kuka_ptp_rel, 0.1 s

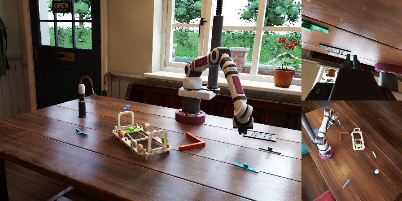R joints -43 65 74 -5 105 -19, 167 318 48, -78 -7 -62, 20 -97 -13, 9. Camera 1375 488 471, -85 -46 -24, -49 87 3

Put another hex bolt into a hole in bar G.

PTP_REL {A1 -1.93, A2 0.81, A3 0.13, A4 3.49, A5 -0.49, A6 2.54}
GRIP(9.5)
